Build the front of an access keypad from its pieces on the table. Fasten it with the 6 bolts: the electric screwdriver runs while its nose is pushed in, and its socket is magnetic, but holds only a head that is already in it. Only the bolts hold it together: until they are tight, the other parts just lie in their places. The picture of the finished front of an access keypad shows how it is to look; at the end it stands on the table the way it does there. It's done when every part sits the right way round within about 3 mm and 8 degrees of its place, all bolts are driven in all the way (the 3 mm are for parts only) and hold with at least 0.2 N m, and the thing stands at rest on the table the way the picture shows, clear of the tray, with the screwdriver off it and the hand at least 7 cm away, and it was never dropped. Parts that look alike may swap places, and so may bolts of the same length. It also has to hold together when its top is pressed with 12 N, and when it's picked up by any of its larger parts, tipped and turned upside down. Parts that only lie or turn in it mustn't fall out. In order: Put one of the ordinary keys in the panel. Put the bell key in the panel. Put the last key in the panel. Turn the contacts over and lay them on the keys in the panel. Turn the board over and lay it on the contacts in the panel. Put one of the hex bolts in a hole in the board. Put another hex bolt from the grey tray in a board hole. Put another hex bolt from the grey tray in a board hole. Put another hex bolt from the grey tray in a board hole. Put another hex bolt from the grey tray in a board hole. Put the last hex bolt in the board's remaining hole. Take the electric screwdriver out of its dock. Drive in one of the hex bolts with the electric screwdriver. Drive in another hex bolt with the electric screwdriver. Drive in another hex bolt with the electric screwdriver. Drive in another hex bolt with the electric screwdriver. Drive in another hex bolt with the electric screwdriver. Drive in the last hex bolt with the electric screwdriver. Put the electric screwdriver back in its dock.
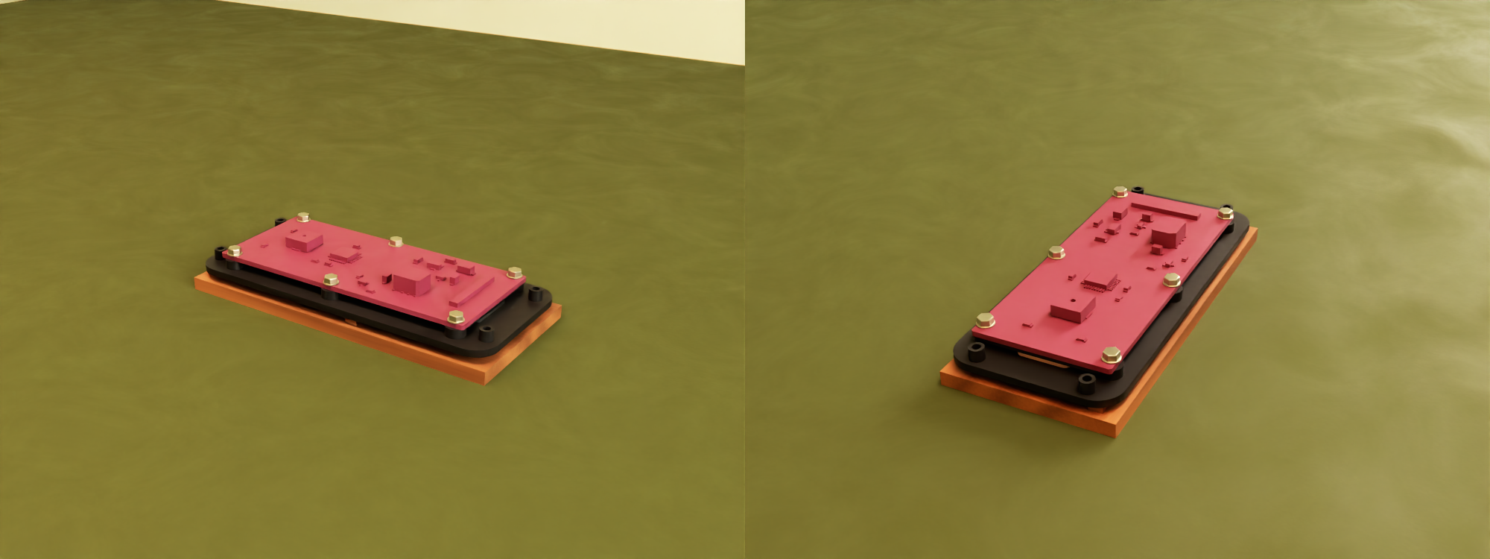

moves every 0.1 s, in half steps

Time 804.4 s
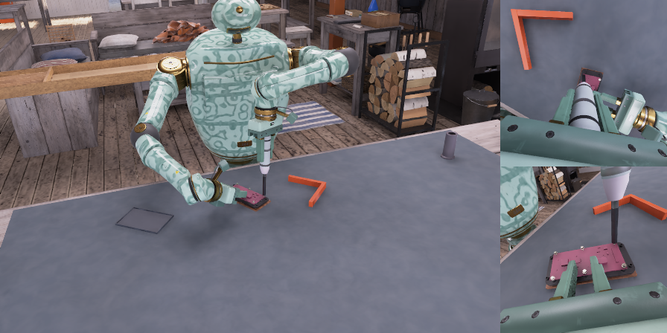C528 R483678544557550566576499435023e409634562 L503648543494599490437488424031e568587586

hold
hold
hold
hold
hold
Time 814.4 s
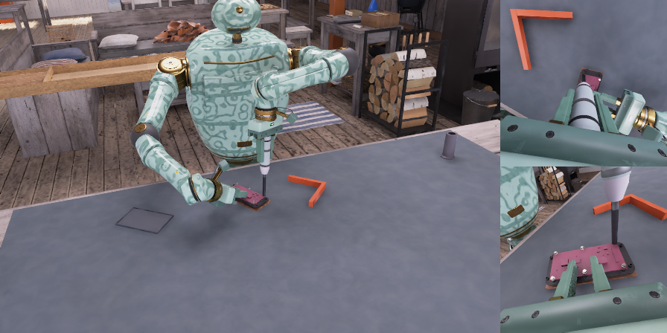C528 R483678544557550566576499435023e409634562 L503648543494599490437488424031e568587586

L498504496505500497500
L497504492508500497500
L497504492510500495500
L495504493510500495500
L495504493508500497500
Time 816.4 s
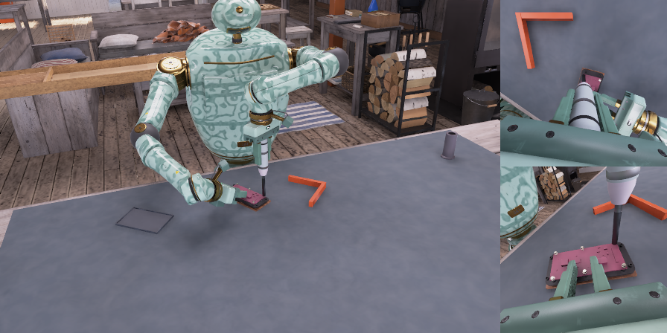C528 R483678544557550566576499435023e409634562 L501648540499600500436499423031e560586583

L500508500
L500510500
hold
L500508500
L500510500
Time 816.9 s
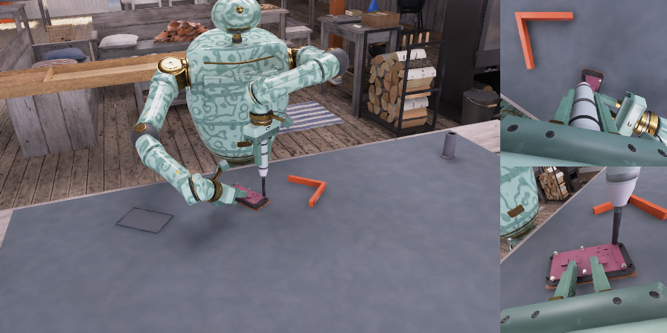C528 R483678544557550566576499435023e409634562 L501649540499600500436499423031e560587583

hold
hold
hold
L500510500
hold
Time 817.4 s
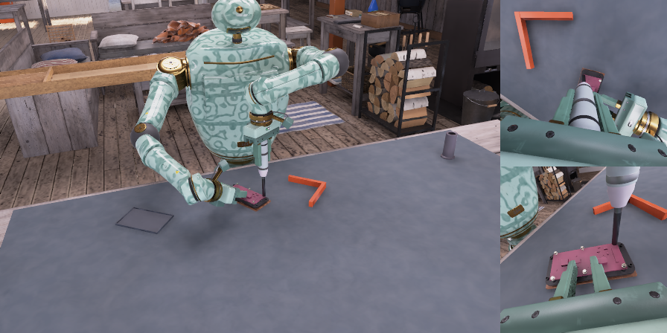C528 R483678544557550566576499435023e409634562 L501649540499600500436499423031e560587583

L500510500
hold
L500510500
hold
hold
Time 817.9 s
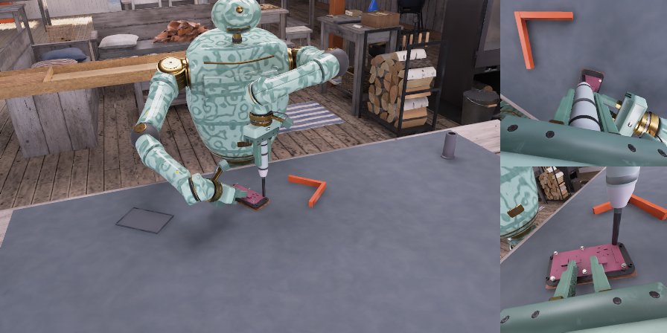C528 R483678544557550566576499435023e409634562 L501649540499600500436499423031e560587583

hold
L500512500
hold
L500510500
hold
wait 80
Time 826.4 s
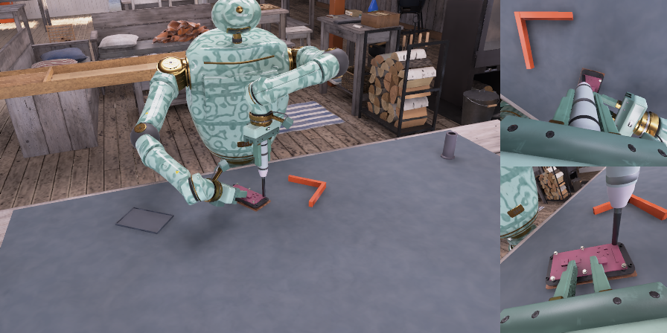C528 R483678544557550566576499435023e409634562 L501649540499600500436499423031e560587583

hold
hold
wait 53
L501500499
L500486497
L489478488
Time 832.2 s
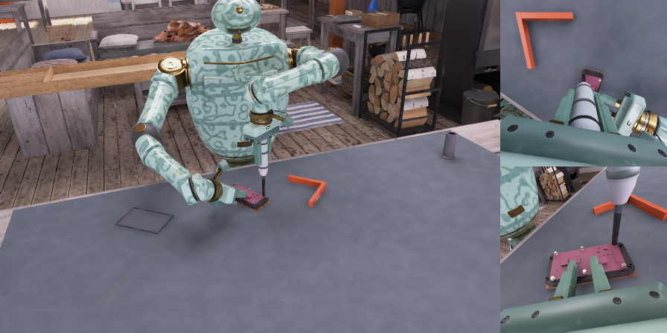C528 R484678544556550566576499435023e409634562 L501648540499600501436500423031e560586583

L477474474
L462476461
L459486456
L470498465
L486508482
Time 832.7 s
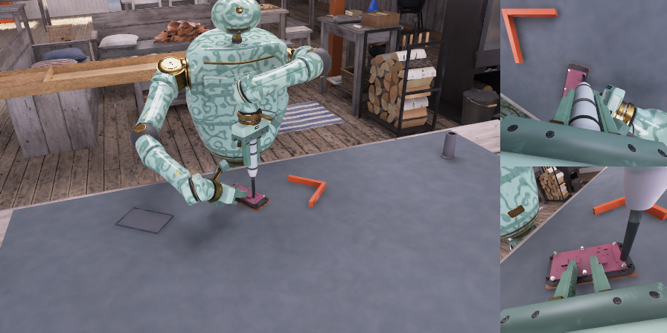C528 R483678544556550566576499435023e409634562 L493644531499600501436500423031e546586582

hold
hold
L500500500
hold
hold
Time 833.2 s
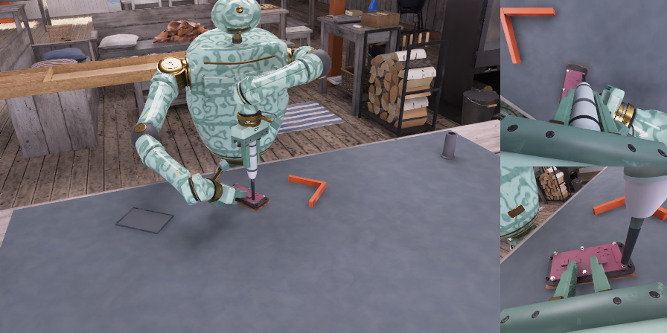C528 R483678544556550566576499435023e409634562 L493645531499600500436500423031e546586581

hold
hold
hold
hold
hold
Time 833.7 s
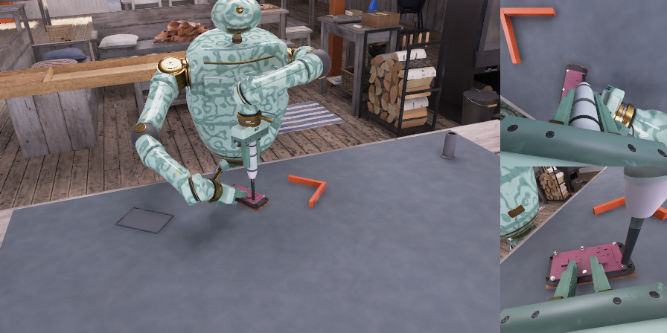C528 R483678544556550566576499435023e409634562 L493645531499600500436500423031e546586581

hold
hold
hold
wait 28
L500500500
L499506499
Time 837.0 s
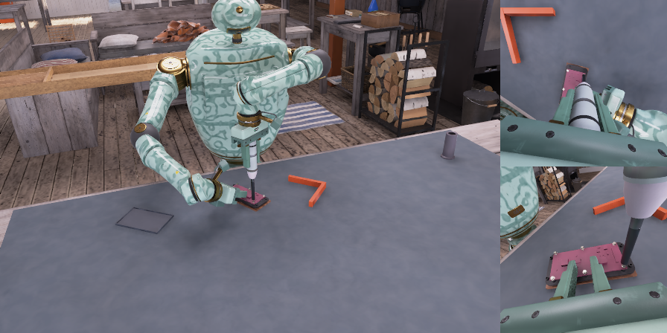C528 R483678544556550566576499435023e409634562 L493645531499600500436500423031e546587581

L499510499
L499512499
L500512500
L500514500
hold
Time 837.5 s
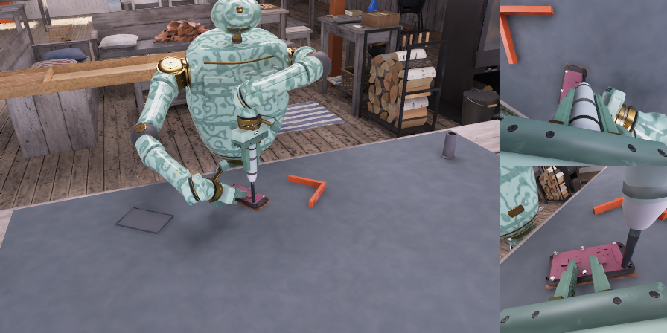C528 R483678544556550566576499435023e409634562 L493648530499600500436499423031e546588581

L500508500
L500508500
L500510500
L500510500
L500510500
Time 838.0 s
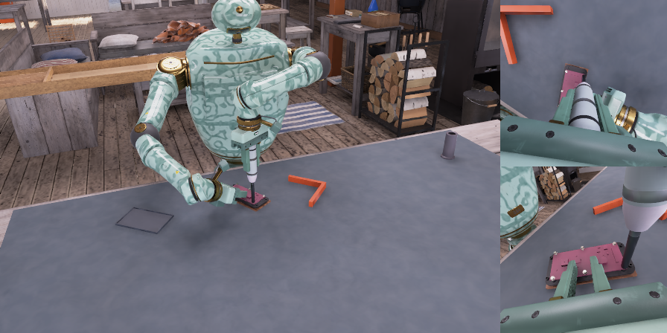C528 R483678544556550566576499435023e409634562 L493648530499600500436499423031e546588581

hold
hold
L500510500
hold
L500510500
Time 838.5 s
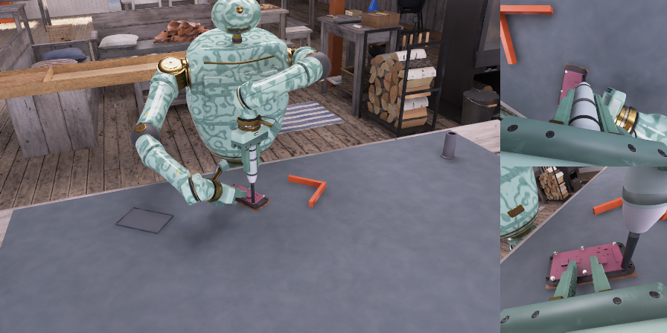C528 R483678544557550566576499435023e409634562 L493648530499600500436499423031e546589581

hold
L500510500
hold
L500510500
hold
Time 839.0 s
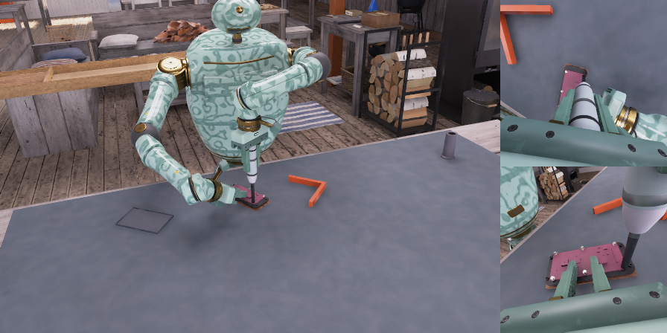C528 R483678544557550566576499435023e409634562 L493649530499600500436499423031e546589581

L500512500
hold
L500510500
hold
L500510500
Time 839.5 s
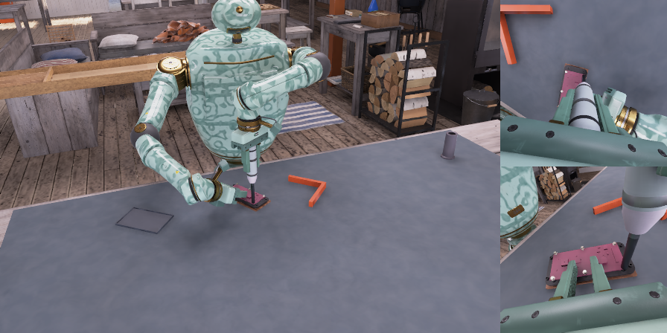C528 R483678544557550566576499435023e409634562 L493649530499600500436499423031e546589581

hold
L500510500
hold
L500512500
hold
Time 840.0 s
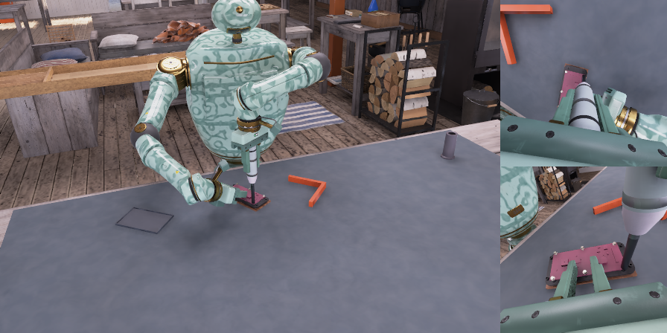C528 R483678544557550566576499435023e409634562 L493649530499600500436499423031e546589581

hold
hold
hold
hold
hold
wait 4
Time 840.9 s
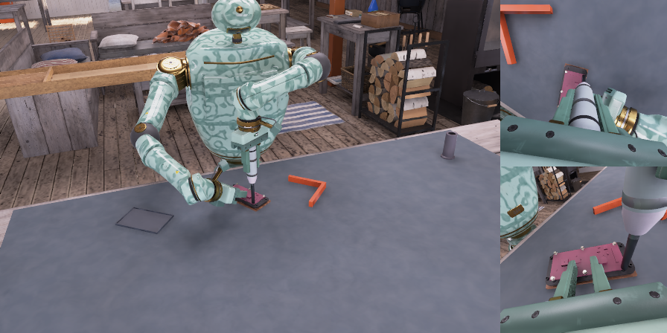C528 R483678544557550566576499435023e409634562 L493649530499600500436499423031e546589581

Le493492502
hold
hold
hold
hold
hold
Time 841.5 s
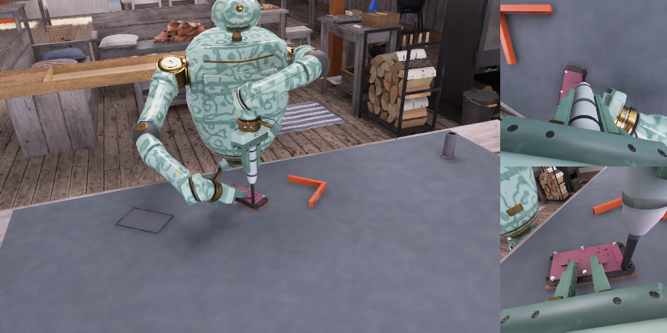C528 R483678544556550566576499435023e410633563 L493649530499600500436499423031e545587581

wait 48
L500508500
L500500500
L500488503
L499482513
L499476528
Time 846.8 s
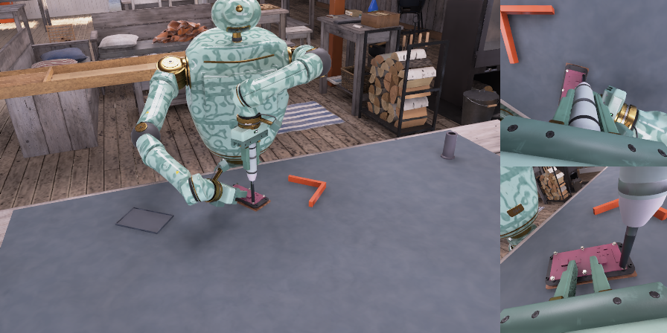C528 R483678544556550566576499435023e410633562 L492647532499600500436499423031e546586582

L494476546
L487486553
L472494550
L460496536
L454496510
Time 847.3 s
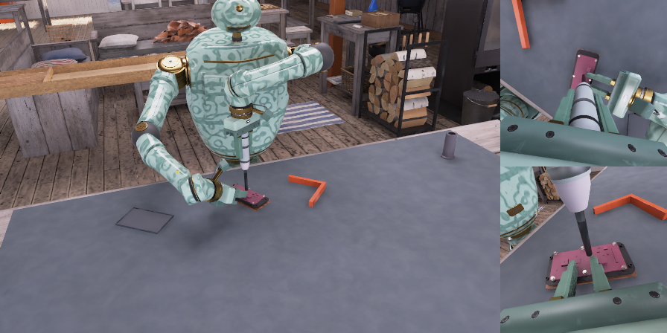C528 R483678544556550566576499435023e410633562 L486644543500600500436500423031e548582583

L457496485
L473504482
L491510489
hold
hold
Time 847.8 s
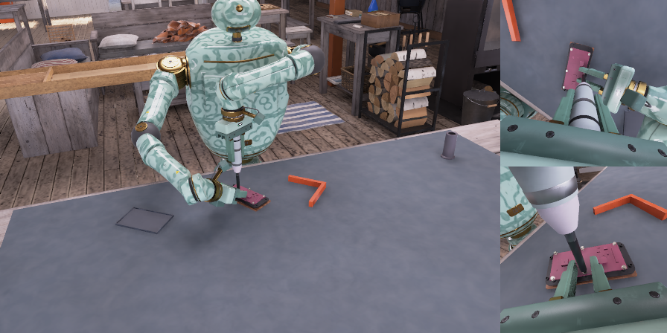C528 R483678544556550566576499435023e410633562 L481645541499600500436500423031e541584582

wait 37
L500500500
L500506500
L500510500
L500512500
L500510500
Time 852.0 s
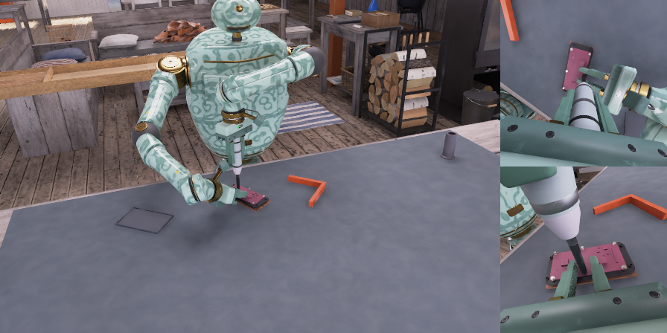C528 R483678544556550566576499435023e410633562 L481647541499600500436499423031e541584582

L500512500
hold
L500510500
hold
hold
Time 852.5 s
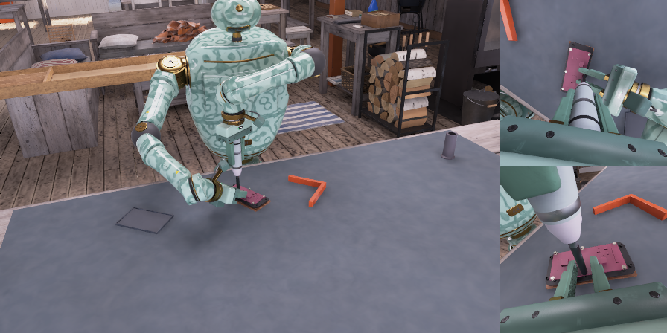C528 R483678544556550566576499435023e410633562 L481648541499600500436499423031e542585582

L500508500
L500510500
L500510500501500499500
hold
hold
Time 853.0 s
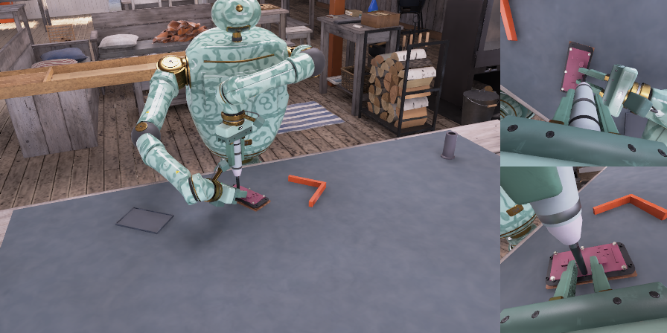C528 R483678544556550566576499435023e410633562 L481648541499600500436499423031e541585582

L500510500
hold
hold
L501510501
hold
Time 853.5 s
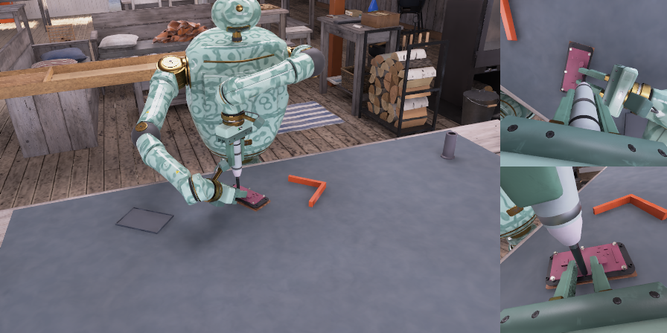C528 R483678544556550566576499435023e410633562 L481648541499600500436499423031e541585582

L500510500
L500510500
hold
hold
L500510500
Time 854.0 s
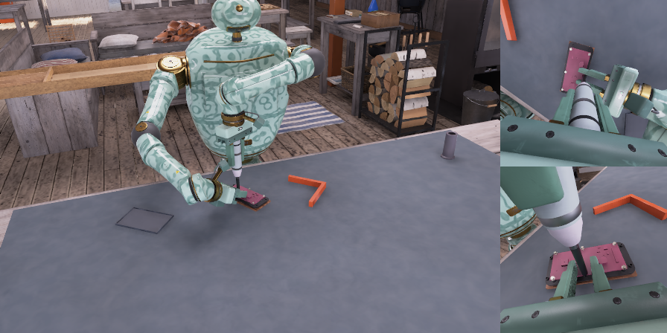C528 R483678544556550566576499435023e410633562 L481649541499600500436499423031e541586582

L500512500
hold
hold
hold
hold
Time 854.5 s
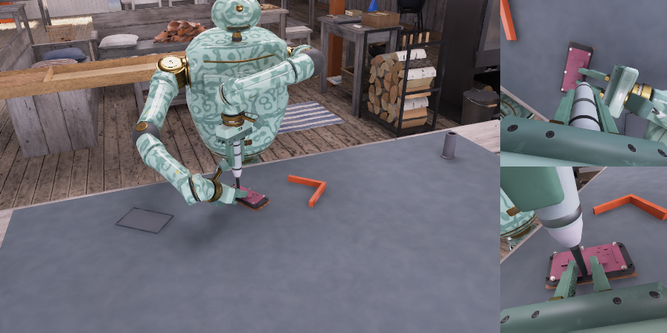C528 R483678544556550566576499435023e410633562 L481649541499600500436499423031e541586582

hold
hold
hold
hold
L501510501
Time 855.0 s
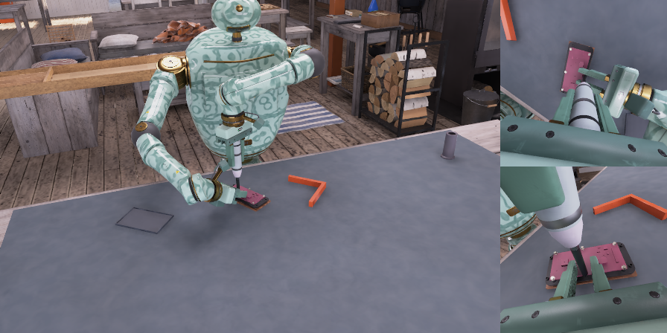C528 R483678544556550566576499435023e410633562 L481649541499600500436499423031e541586582

L501512501
hold
hold
hold
hold
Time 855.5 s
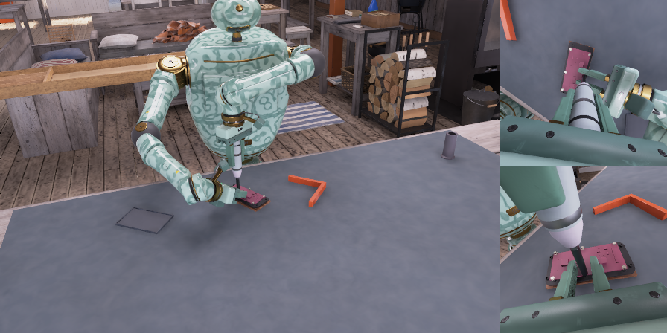C528 R483678544556550566576499435023e410633562 L481649541499600499436499423031e542586581

hold
Le496498499
hold
hold
hold
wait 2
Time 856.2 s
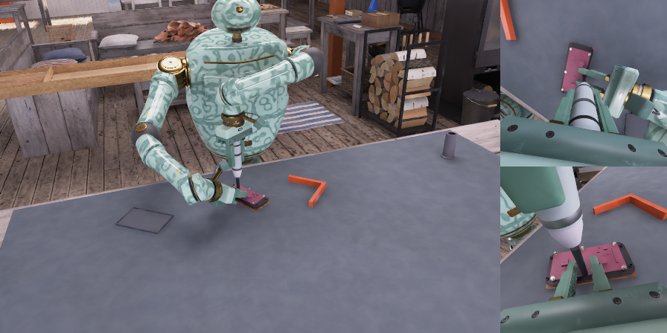C528 R483678544556550566576499435023e409634562 L481649541499600500436499423031e541585582

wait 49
L500508500
L501500499
L503490500
L507482507
L514476515
